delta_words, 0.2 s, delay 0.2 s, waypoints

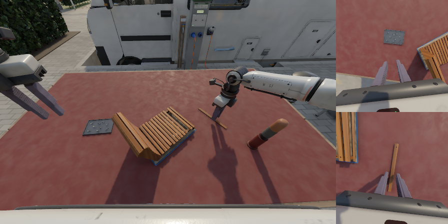R 271 507 391, 0 100 -1, 76 0 65, 29. L -373 279 232, 0 100 0, 94 0 34, 32. Base. Head 0 50. Camera 538, 0 77 64, 100 0 0

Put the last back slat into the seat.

R left 4 down 14 away 4 tipaway 0 close 3 L up 1 away 1 tipaway 0 B500500500
